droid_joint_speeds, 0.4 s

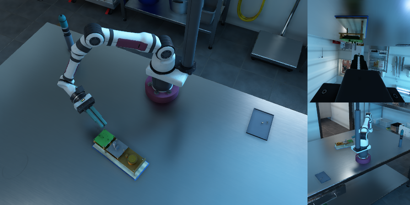R joints 50 59 92 21 108 -9, 356 -110 117, 31 91 -28, -94 33 2, 6. Camera 804 348 1128, -52 -25 -82, -44 90 0

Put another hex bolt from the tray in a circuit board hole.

[0.06, 0.20, -0.09, 0.03, -0.05, -0.09, 1.00]
